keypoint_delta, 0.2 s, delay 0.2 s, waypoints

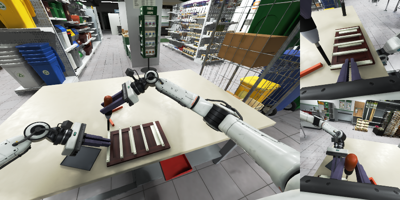R -213 316 348, -86 45 -24, -27 0 96, 36. L -214 482 267, 72 66 21, 28 0 -96, 8. Base. Head -16 38. Camera 519, 0 61 79, 100 0 0

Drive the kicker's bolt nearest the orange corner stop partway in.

R500502498490500534509500466 L500503499502499497499499505 B500500500 E501500
